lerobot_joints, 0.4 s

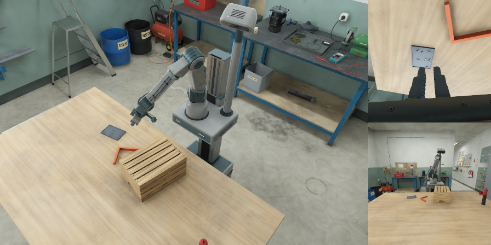R joints -35 22 -52 127 -22 26 70, 461 -174 208, 12 -49 -86, 91 40 -10, 13. Torso joints 506. Base. Camera 1187 840 1351, -56 -47 -68, -66 75 2
{"j1.pos": -35.1, "j2.pos": 22.4, "j3.pos": -52.2, "j4.pos": 127.2, "j5.pos": -21.6, "j6.pos": 25.9, "j7.pos": 70.4, "grip.pos": 12, "t1.pos": 506.5, "forward.pos": 0.0, "left.pos": 0.0, "turn_left.pos": 0.0}

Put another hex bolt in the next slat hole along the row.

{"j1.pos": -16.6, "j2.pos": 24.1, "j3.pos": -45.2, "j4.pos": 121.8, "j5.pos": -1.5, "j6.pos": 26.2, "j7.pos": 73.5, "grip.pos": 12, "t1.pos": 506.5, "forward.pos": 0.0, "left.pos": 0.0, "turn_left.pos": 0.0}
